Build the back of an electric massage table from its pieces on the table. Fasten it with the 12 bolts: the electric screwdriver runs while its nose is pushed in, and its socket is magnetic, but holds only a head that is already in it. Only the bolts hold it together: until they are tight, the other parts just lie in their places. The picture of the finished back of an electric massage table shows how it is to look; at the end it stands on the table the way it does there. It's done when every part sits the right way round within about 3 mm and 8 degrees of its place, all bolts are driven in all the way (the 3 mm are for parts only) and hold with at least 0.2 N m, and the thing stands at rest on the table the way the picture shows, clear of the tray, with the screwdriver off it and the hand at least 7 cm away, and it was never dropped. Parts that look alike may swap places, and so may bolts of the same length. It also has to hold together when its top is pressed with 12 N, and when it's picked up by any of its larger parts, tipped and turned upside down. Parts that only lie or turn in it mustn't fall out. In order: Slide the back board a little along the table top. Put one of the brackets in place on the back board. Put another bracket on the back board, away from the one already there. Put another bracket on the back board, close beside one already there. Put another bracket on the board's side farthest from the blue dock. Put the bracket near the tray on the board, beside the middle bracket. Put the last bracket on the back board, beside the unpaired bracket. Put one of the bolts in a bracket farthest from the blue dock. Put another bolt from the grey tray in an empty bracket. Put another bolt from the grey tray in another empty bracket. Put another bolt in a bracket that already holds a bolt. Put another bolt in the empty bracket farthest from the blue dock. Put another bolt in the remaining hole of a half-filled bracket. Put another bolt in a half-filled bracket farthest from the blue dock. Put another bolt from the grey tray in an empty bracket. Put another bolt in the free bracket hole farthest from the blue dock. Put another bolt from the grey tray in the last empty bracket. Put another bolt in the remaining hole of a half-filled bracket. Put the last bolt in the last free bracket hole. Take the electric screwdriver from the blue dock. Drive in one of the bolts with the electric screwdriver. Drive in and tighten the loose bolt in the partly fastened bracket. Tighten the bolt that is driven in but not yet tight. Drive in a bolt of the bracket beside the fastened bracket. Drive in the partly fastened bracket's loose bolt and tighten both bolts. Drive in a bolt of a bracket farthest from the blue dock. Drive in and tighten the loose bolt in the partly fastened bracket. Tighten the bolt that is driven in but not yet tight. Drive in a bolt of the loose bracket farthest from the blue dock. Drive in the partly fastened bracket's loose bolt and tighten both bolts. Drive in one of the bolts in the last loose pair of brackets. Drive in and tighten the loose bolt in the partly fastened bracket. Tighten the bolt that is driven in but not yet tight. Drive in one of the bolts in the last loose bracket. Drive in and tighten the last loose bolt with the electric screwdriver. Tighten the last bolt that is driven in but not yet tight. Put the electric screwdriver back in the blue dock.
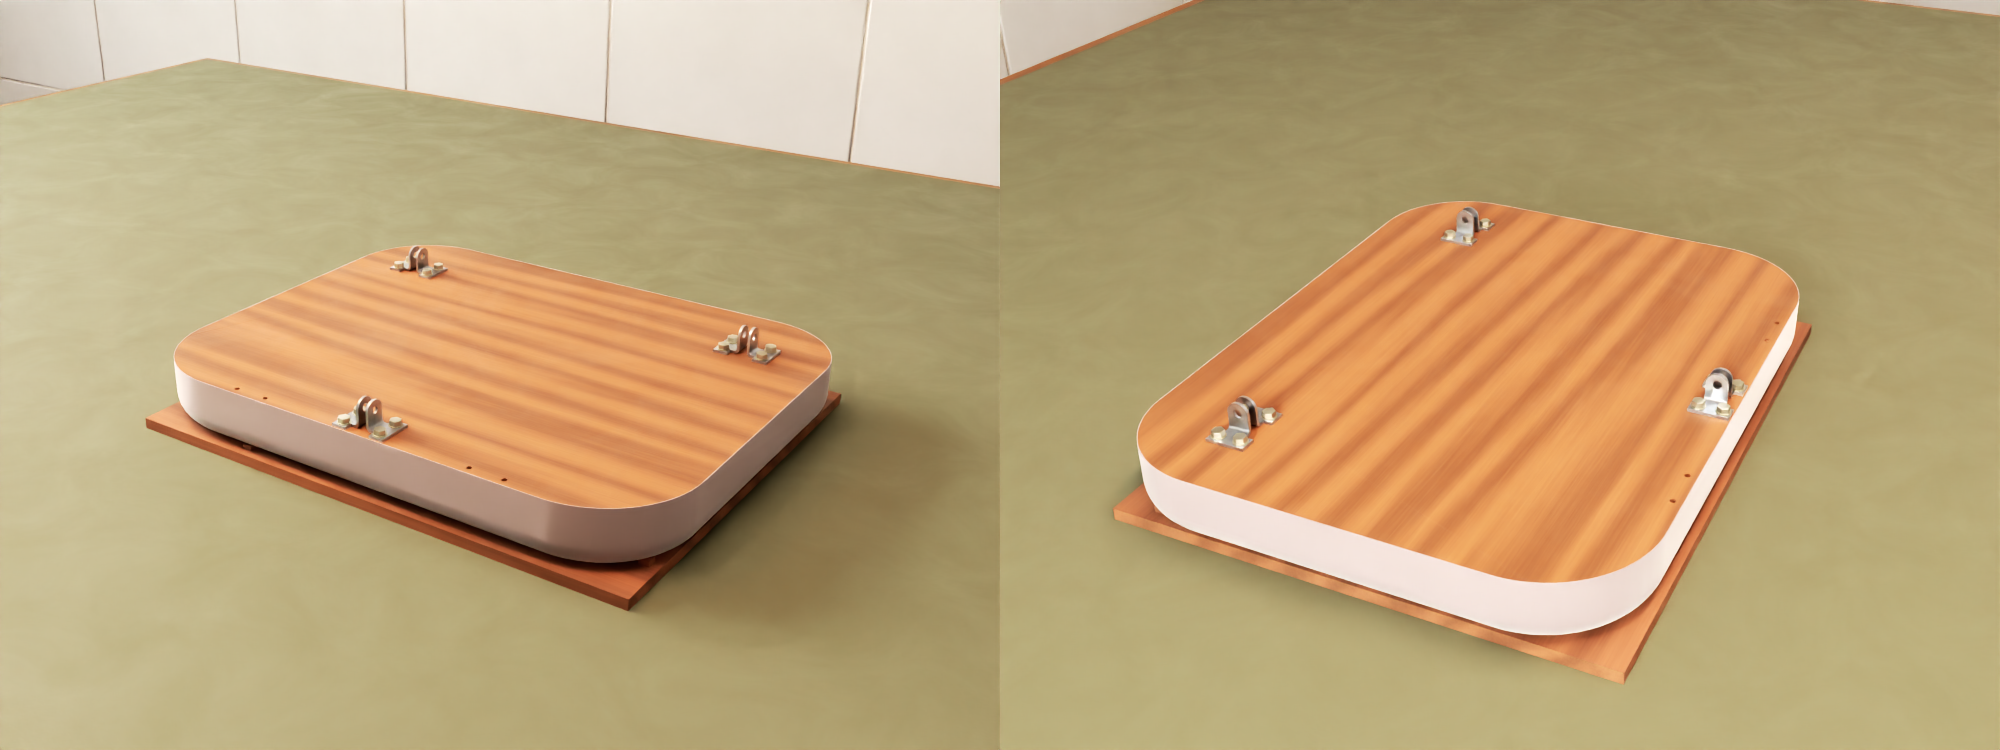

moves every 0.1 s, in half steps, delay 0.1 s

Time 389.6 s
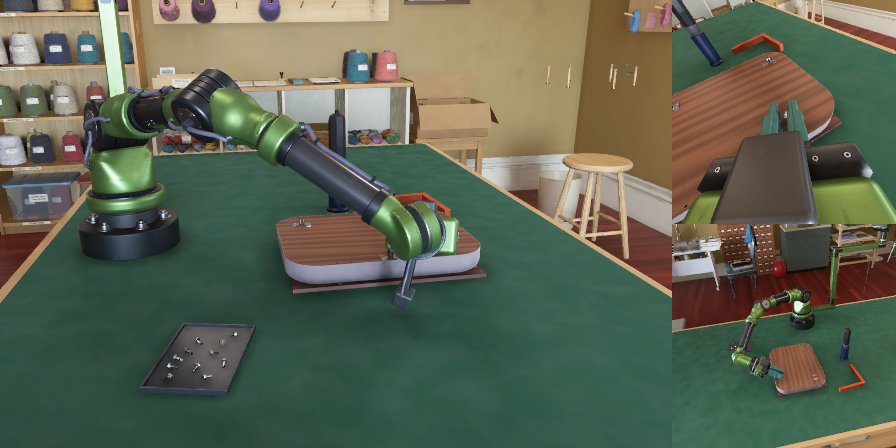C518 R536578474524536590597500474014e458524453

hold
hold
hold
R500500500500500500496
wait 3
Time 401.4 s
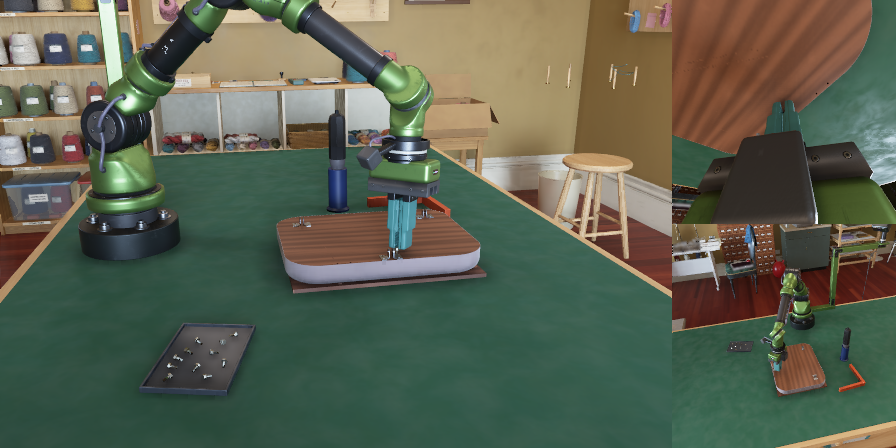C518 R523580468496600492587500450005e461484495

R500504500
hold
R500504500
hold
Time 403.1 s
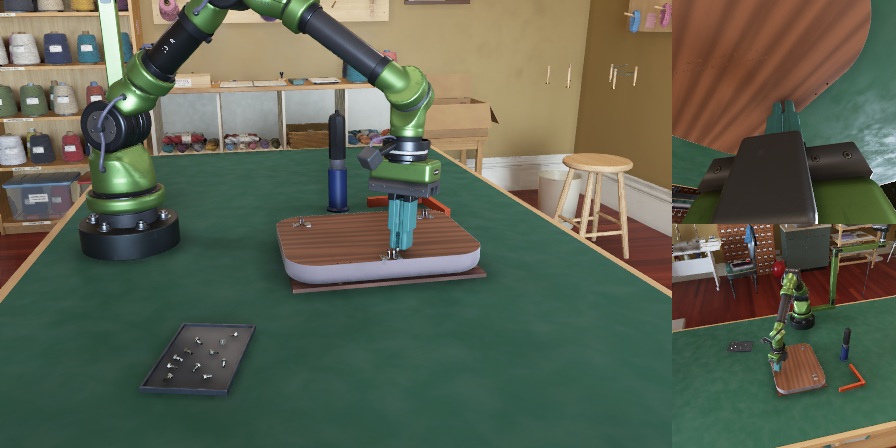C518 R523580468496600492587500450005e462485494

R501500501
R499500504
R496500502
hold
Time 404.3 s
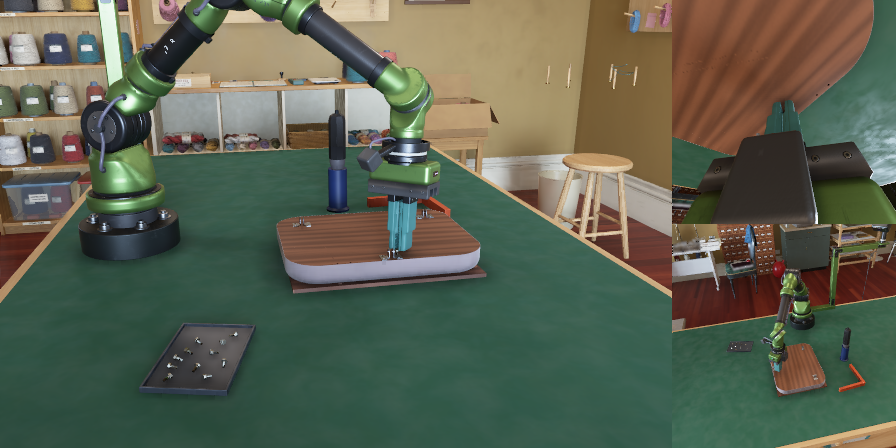C518 R523580468496600492587500450005e461484494

R503500497
hold
hold
hold
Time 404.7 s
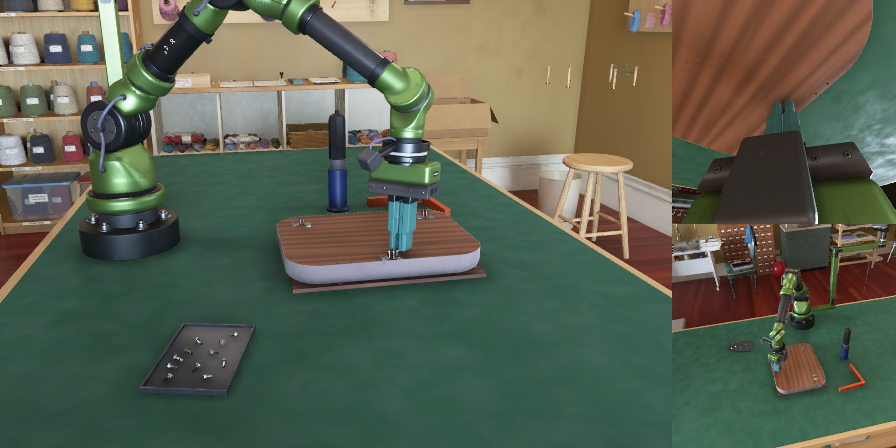C518 R523580468496600492587500450005e462485494

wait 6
R499502501
R501504501
R501504501
R500504500
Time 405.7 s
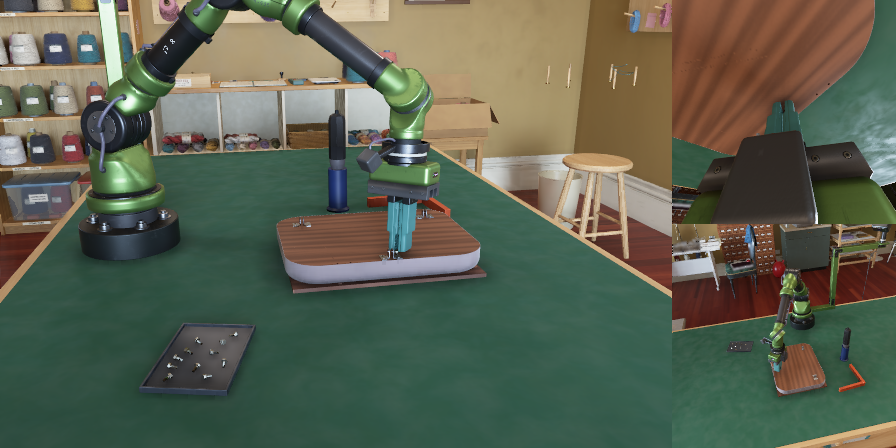C518 R524581468496600492586500450005e462485494

hold
R499506499
R499508499
hold
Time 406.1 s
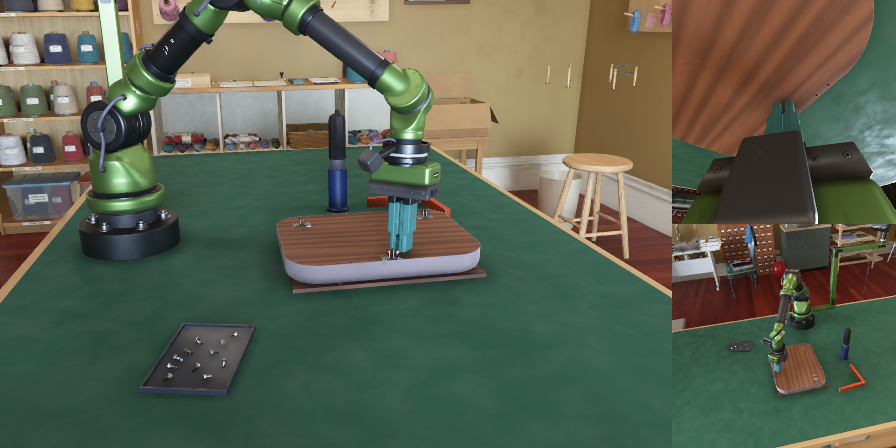C518 R524581468496600492587499450005e462485494

R499506501
hold
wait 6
R497506500
R496506502
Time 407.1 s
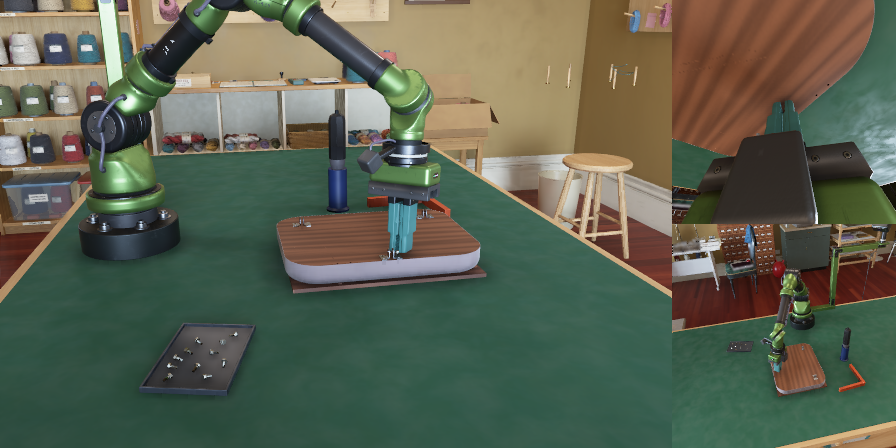C518 R524581468496600492587499450005e462485494

R497506500
R501506499
hold
R501506501500500500500
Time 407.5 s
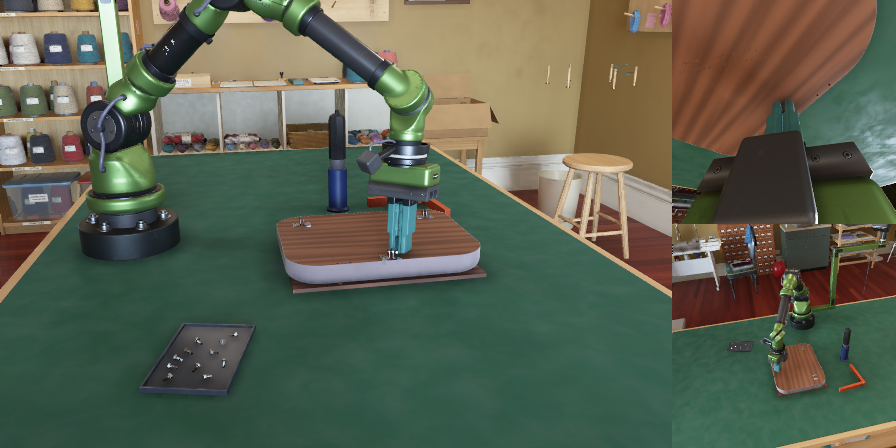C518 R523581468496600492586500450005e462485494

R500504503
R499504501
R499504499
hold
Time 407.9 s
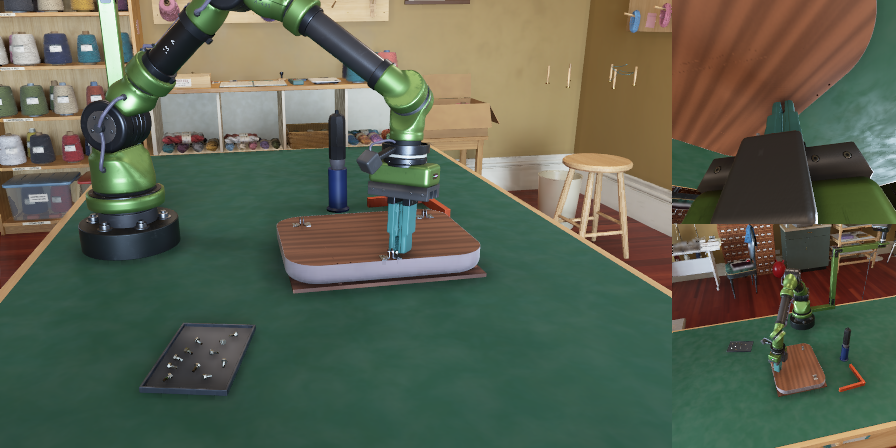C518 R523581468496600492586499450005e462485494

R500504497
R501504499
hold
R499502499
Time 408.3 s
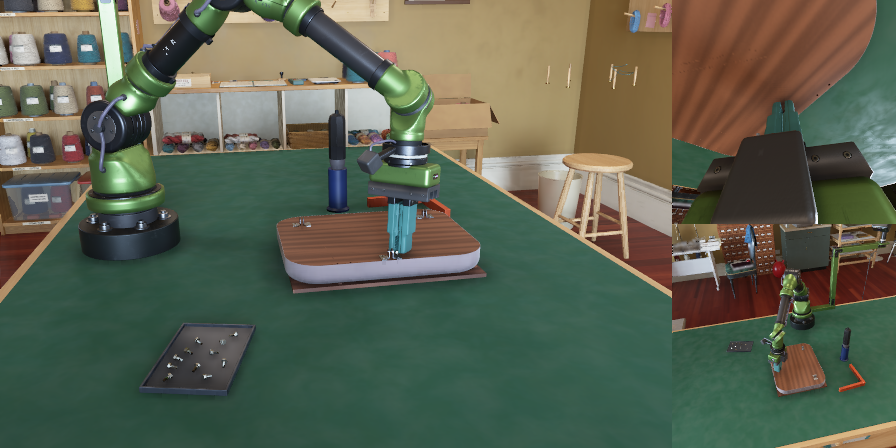C518 R523581468495600492586500449005e462485494

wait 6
R499502499500500500509
hold
hold
R500500500
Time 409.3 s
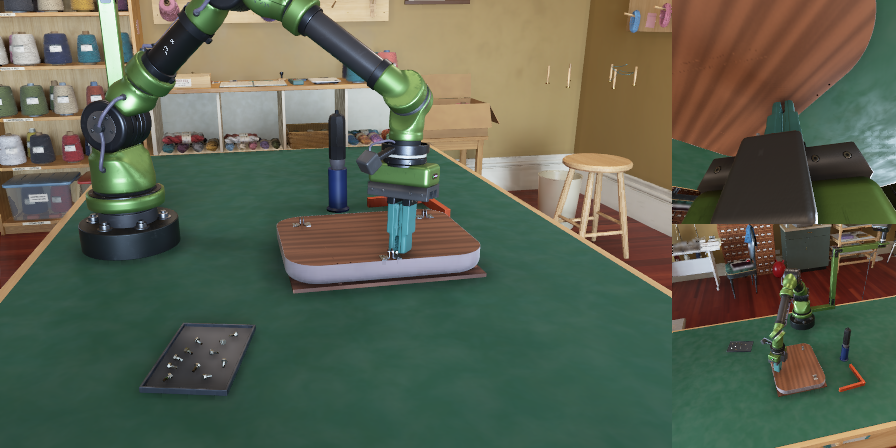C518 R523581468496600492586499450005e462485494

hold
hold
hold
hold
R500502500500500500509
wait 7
R500500500500500500514
R500500500500500500506
hold
hold
hold
hold
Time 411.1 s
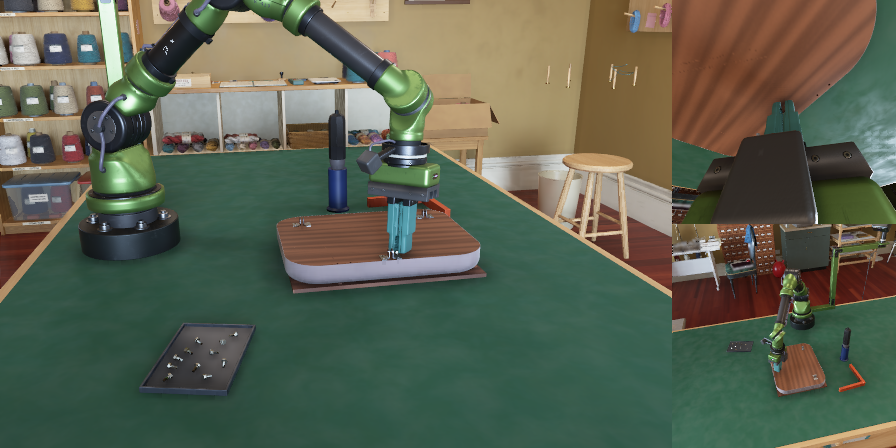C518 R523581468496600492586500450005e462485494

hold
hold
R500500500500500500497
hold
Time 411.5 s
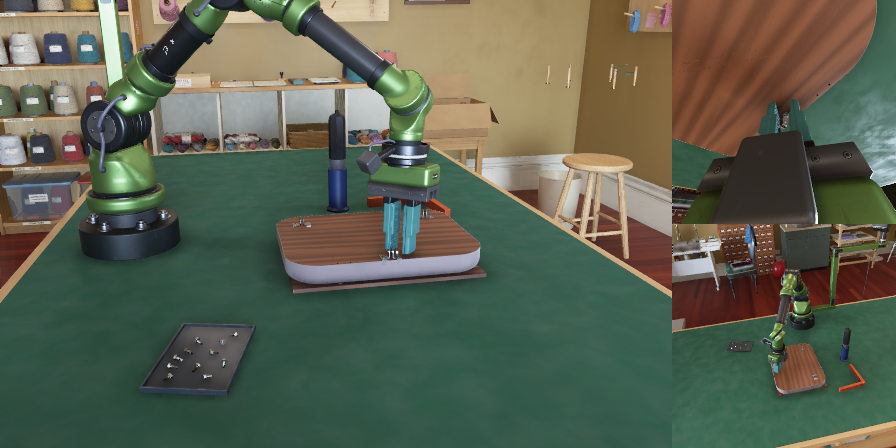C518 R523581468496600492586500450012e462485494

hold
R500500500500500500497
hold
hold
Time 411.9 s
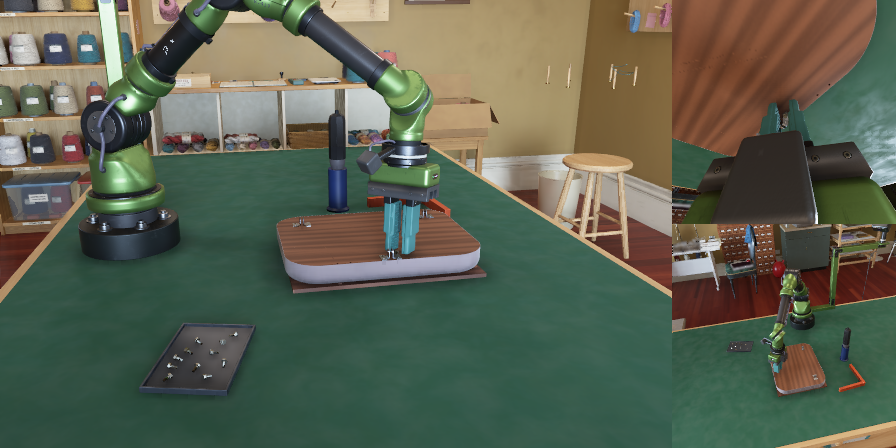C518 R523581468496600492586500450016e462485494

R500500500500500500497
hold
hold
hold
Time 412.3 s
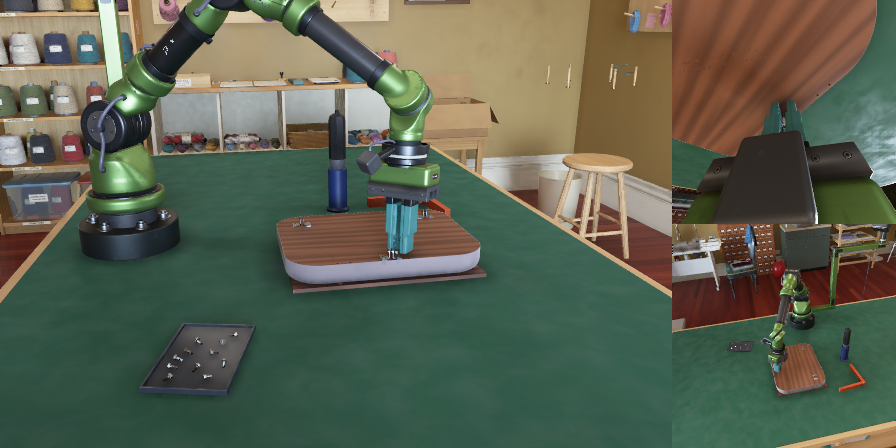C518 R523581468496600492586500450010e462485494

hold
hold
R500500500500500500504
hold
hold
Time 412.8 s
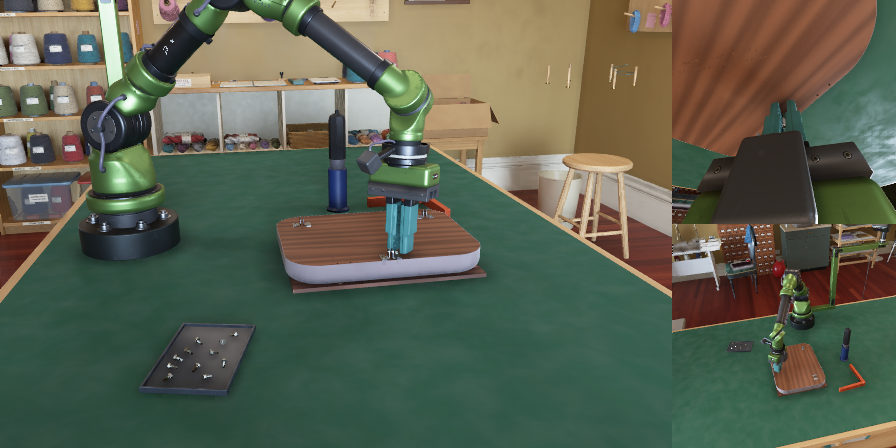C518 R523581468496600492586500450010e462485494

hold
R500500500500500500497
hold
hold
R500500500500500500496
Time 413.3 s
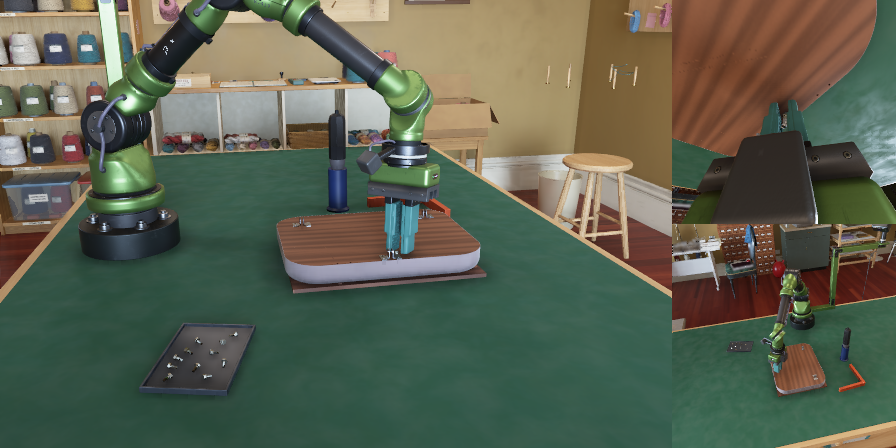C518 R523581468496600492586500450011e462485494

hold
R500500500500500500503
hold
hold
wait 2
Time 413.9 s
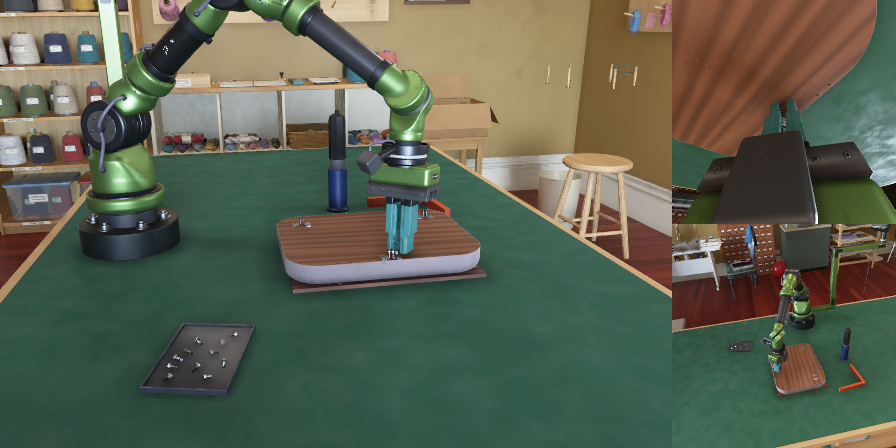C518 R523581468496600492586500450011e462485494

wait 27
R500494500
R500486500500500500497
R497472497500502500509e492490509
R493460493503506500500
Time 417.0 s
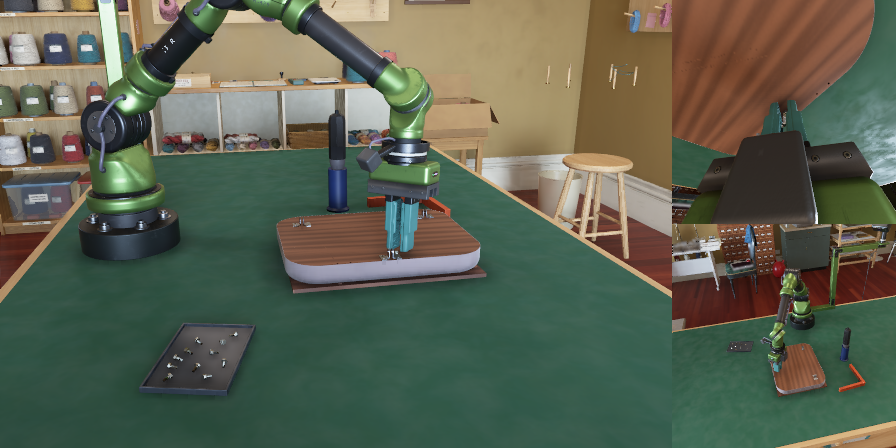C518 R523579468496600492586500450011e461484495

R481458480506512497500
R461460460511522494503
R445466442512526492500
R437474430511528491500
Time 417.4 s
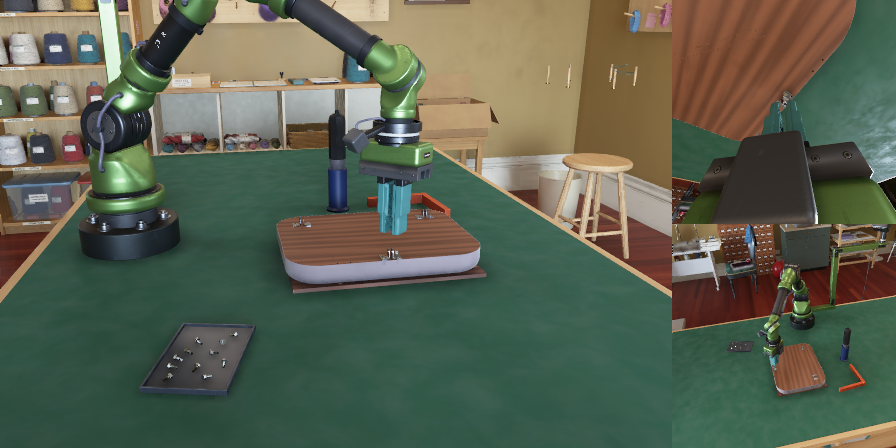C518 R517570462499600498580500440010e453478492

R432486426511526491500
R430494429510526492500
R428502430508526491500
R430506429508524491500
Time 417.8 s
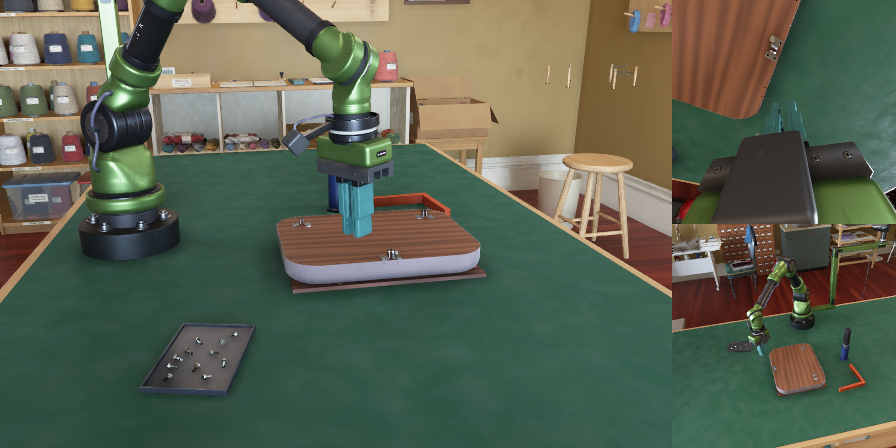C518 R503567446506600505566500425010e444474485

R431510427508524491500
R431514427507524490500
R428516427507526490500e480504471
R430518429507526490500e495508476
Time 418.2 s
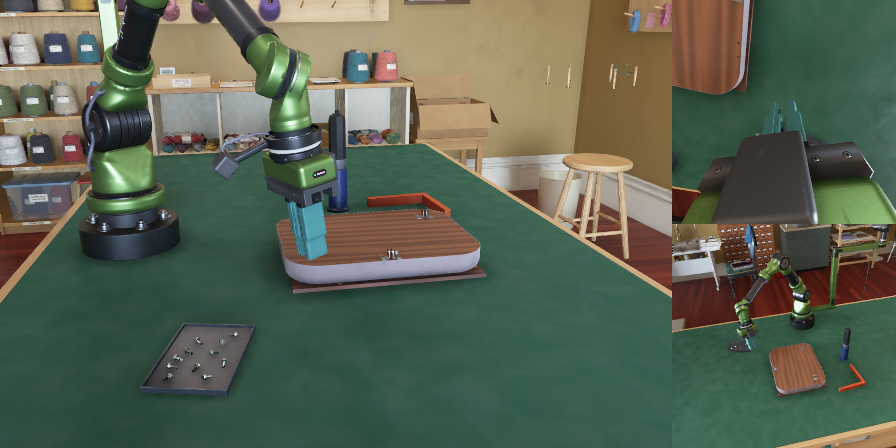C518 R488570431515598509552500414010e438474478

R433520437505524488500e503512479
R438524444505522488500e509516478
R445530450504522490500e514520478
R454534458502520491500e517524475
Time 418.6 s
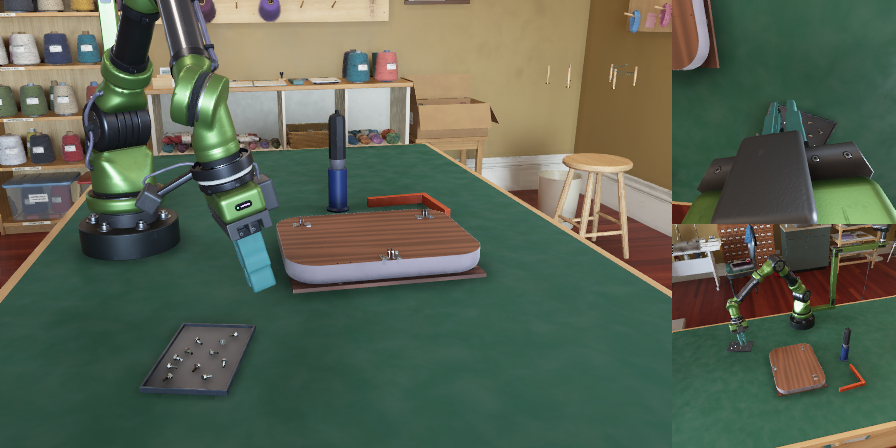C518 R474575417525596510536500407010e440477473

R466534469502516491500e517524478
R478534477503512494500
R489530488500508497500
R494526495499504499500e512514492
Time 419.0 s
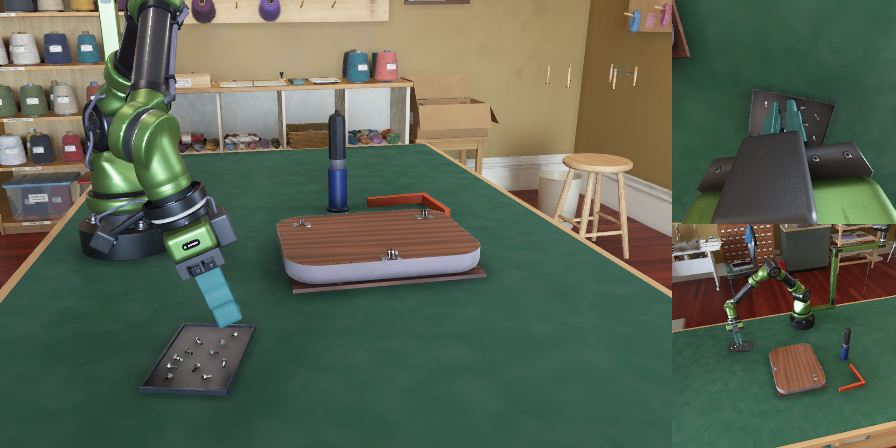C518 R467582411531595508525500403010e442482469

R496518499
hold
hold
hold
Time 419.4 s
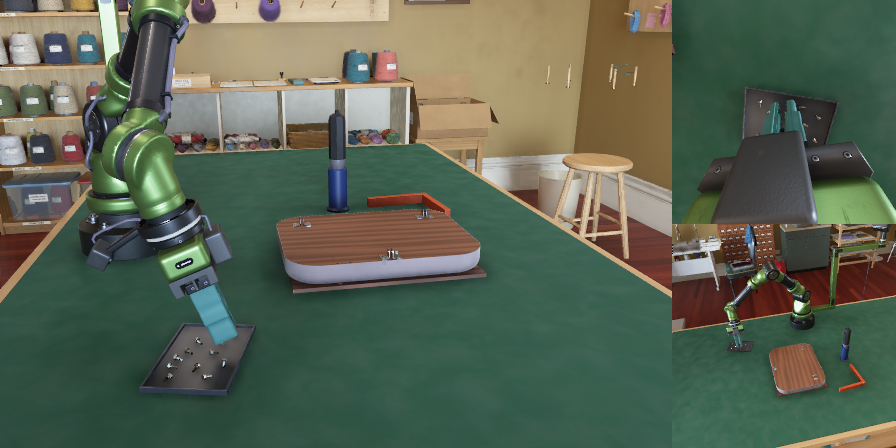C518 R466585411531595508524500403010e444483468

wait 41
R500502500501502499500
R500506500
R500510500500500500500
R500512500
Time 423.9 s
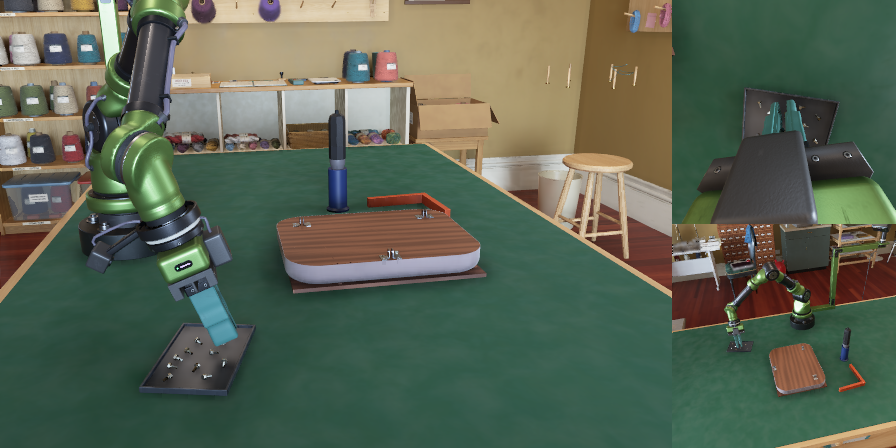C518 R466586411532595508523500403010e444484468

R500512500
R500510500
R500510500
R500508500
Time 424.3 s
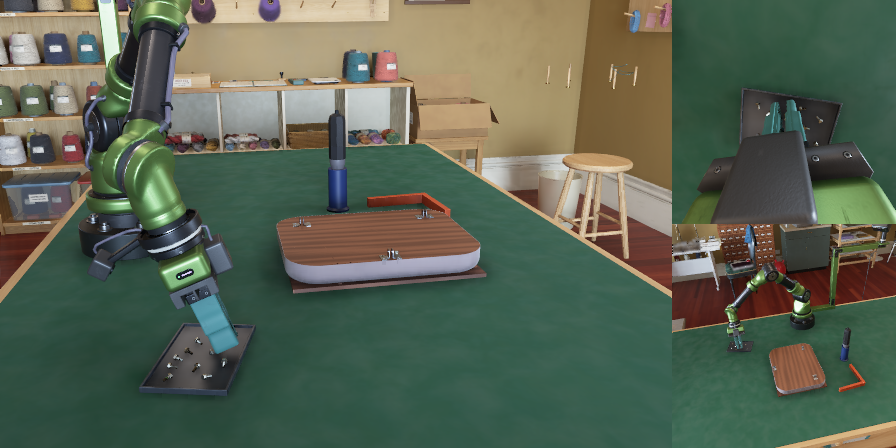C518 R466588411532595508524500403010e444485467

R500506500
R500506500
hold
R500504500
